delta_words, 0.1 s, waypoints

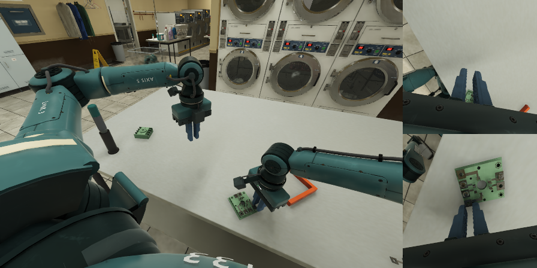R 180 472 243, 0 100 -1, -37 1 93, 12. L -28 320 401, 0 100 0, 83 0 55, 13. Base. Head 39 38. Camera 502, 0 61 79, 100 0 0

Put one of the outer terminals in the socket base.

R down 1 close 2 L right 1 up 1 tipaway 0 B500500500 E497501
